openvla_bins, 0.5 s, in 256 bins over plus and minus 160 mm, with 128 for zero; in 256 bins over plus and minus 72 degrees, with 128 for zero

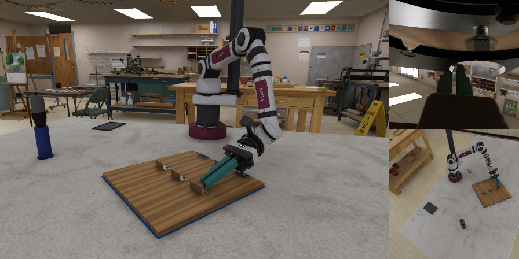R 30 118 549, -75 46 -48, 62 22 -75, 5. Camera 295, 2 -97 -26

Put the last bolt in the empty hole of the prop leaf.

128 130 129 128 128 127 21
